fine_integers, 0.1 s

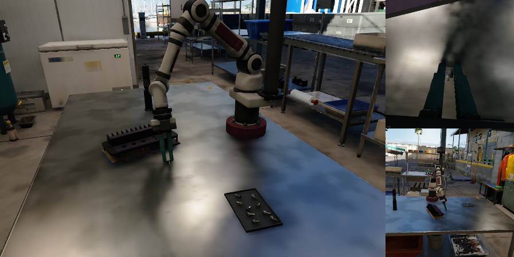R 375 151 14, 0 35 -94, -100 0 0, 13. Camera 518 965 480, -25 -88 -40, -96 29 -2
37521,15148,1420,-20268,20296,3639,1308

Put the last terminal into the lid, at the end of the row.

37568,15226,1325,-20256,20289,3643,1020
